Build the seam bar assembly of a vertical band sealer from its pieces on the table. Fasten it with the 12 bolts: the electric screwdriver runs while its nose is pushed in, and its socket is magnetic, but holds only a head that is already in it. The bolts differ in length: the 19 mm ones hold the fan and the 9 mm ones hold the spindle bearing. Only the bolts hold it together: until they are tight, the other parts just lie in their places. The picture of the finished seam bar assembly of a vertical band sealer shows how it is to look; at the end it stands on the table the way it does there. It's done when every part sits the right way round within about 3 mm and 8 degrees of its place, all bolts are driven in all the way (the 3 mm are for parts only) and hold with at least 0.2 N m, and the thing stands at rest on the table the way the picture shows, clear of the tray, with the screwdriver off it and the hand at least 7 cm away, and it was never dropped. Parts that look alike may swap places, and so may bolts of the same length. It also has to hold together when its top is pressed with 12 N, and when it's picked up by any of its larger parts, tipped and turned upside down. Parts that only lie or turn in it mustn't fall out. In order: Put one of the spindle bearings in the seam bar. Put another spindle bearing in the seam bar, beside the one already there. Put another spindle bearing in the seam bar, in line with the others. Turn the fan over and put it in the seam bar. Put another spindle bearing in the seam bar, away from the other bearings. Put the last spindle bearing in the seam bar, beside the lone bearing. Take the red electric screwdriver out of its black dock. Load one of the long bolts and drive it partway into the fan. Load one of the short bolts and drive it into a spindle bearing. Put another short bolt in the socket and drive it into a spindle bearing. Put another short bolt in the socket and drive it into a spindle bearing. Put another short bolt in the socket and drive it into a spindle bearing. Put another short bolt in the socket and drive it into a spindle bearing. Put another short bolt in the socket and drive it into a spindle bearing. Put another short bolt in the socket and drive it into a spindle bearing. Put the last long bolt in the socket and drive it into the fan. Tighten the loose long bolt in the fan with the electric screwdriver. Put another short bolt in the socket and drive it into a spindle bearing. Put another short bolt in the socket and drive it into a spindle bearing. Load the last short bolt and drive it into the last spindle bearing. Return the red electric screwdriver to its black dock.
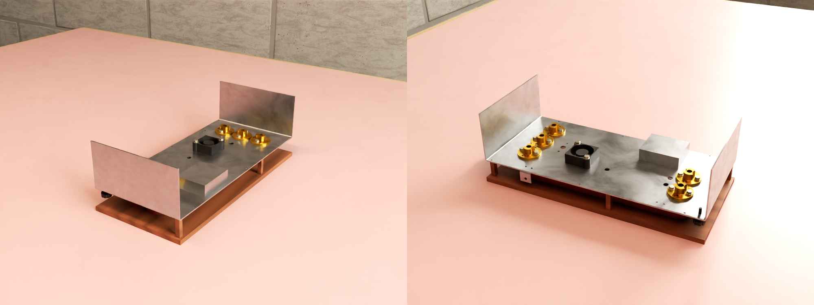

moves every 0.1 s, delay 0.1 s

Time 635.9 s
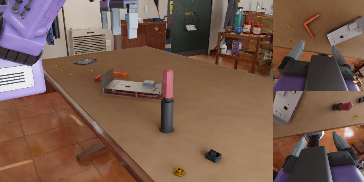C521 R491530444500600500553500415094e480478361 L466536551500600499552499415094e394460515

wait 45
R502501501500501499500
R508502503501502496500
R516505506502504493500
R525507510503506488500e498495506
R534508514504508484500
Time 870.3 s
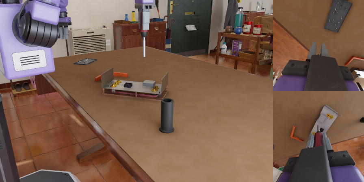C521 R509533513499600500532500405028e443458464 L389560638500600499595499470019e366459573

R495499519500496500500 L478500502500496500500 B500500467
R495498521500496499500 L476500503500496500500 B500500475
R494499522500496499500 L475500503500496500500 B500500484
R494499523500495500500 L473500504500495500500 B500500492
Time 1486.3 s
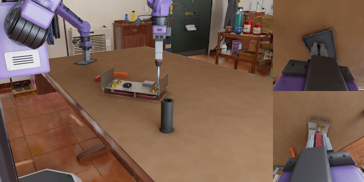C521 R522560496500600500494500400028e457466461 L411601664500600499566499425019e366498613

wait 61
L500498500
L499496500
L499493500500498500500
L499491500500495500500
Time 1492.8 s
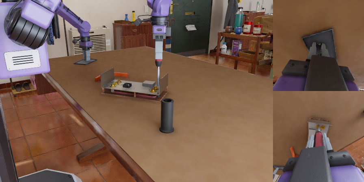C521 R522560496500600500494500400028e457466461 L411600664500600499566499425019e366497613

L500491501500489500500
L501492501500482500500
L501494502500474500500
L500497503501467500490
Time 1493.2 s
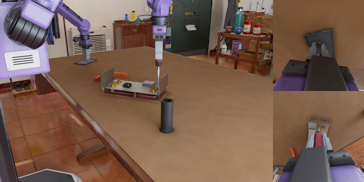C521 R522560496500600500494500400028e457466461 L411598665500600499576499435019e367495612

L499499504501462499500
L499500504501460499500e510496496
L499500504501459499500
L499499504501458500500
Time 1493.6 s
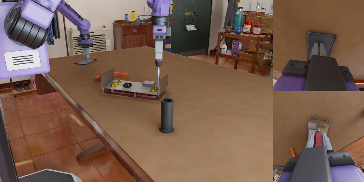C521 R522560496500600500494500400028e457466461 L411597666501600500596499472007e371493610

L499500504501458500500
L500500504501458500500
L499501504501459500500
L499501504501459500500
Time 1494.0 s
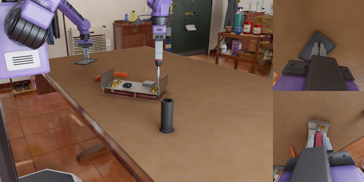C521 R522560496500600500494500400028e457466461 L411597667501600501598499519007e376492609

L499501503501463500500
L499500503501468501500
L499500502501475501500
L500500501500483500500
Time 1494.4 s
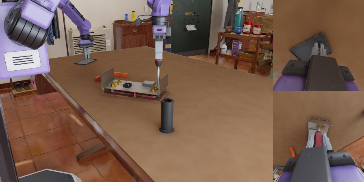C521 R522560496500600500494500400028e457466461 L411598668499600502582499557007e381493607

L499500500500490500500
hold
hold
L500500500
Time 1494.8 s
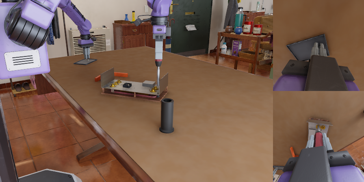C521 R522560496500600500494500400028e457466461 L411598668499600502575499566007e382493607

hold
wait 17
L500502500e497501502
L499504500
L499506500
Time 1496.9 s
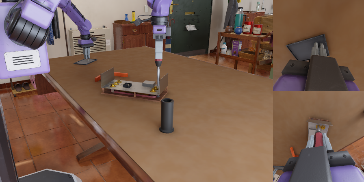C521 R522560496500600500494500400028e457466461 L411598668499600502575499566007e381493607

L500506500
L500506499
L500505499
L499504500
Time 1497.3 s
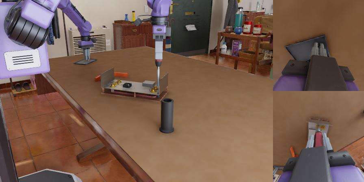C521 R522560496500600500494500400028e457466461 L411600668499600502575499566007e382494608

L499503500
L499503501
hold
L500503500
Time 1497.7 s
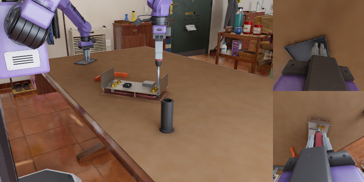C521 R522560496500600500494500400028e457466461 L411601668499600502575499566007e382495608

L500500500
hold
hold
hold
hold
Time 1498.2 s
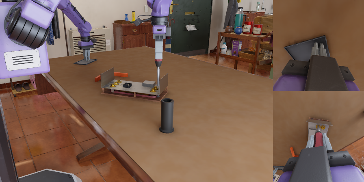C521 R522560496500600500494500400028e457466461 L411601668499600502575499566007e382495608

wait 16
L500500501
hold
L500500501500500500503
L500500500500500500503
L499500500500500500497
L499500500500500500490
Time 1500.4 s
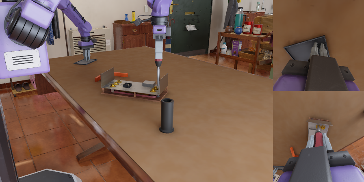C521 R522560496500600500494500400028e457466461 L411601669499600502575499566004e382495608

hold
hold
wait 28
R499498501
R496497505500499500500 L500498500
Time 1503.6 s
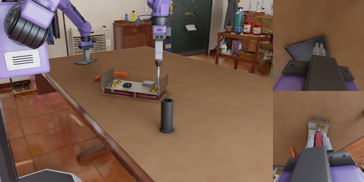C521 R522560496500600500494500400028e457466461 L411601669499600502575499566002e382495608

R491494511500497500500 L500496500
R485490519500495500500 L500492500
R480486528500492500500 L501489498
R474481537500490500500 L505487495499501499500
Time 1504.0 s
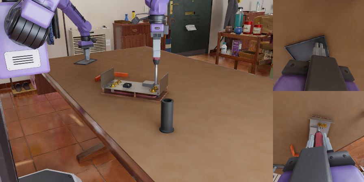C521 R518558501500600500499500400028e454465462 L411599669499600502575499566002e381494608

R470478543500489500500 L512487490497502497500
R468477546500488500500 L522488483494503495500
R467477548500488500500 L532491474492503493500
R467477548500487501500 L542493465489504492500
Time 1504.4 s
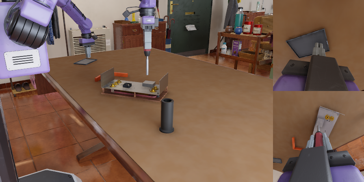C521 R509551515500600500512500401028e448463467 L417595664503600497576499564002e381491607

R468480546500488501500 L550495459488505490500
R471483542501489501500e494502510 L554496455487506490500
R476487535501491500500e500503506 L554496453486506489500
R483492527501493500500 L553495451485506489500
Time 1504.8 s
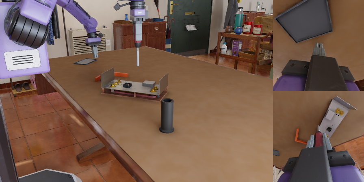C521 R499545530500600500525500403028e445464471 L434594650513598483580499560002e383492606

R489497518500495500500 L550495449485505489500
R494500510 L548494447485505490500
L546495445485505490500
L545494445485506490500
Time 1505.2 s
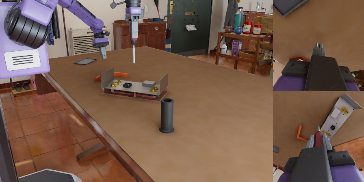C521 R496545534500600500529500404028e446465472 L450592633522592467584500555002e386494606

R500500500 L544494445484506490500
L543494444484506490500
L540494442484506491500
R500499500 L538494440484506491500
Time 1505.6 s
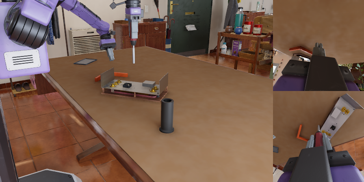C521 R496545535500600500529500404028e446465472 L464590615529582450587499549002e390498606

L535493439484506491500
L534493439484505491500
L533493439484505492500
L531493437484505492500
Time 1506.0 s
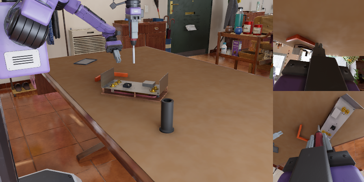C521 R496545535500600500529500404028e446465472 L475588596532569435590499543002e394502605

L529493435483505493500
L528492434483505493500
L525492434483506493500
L521492434483506493500
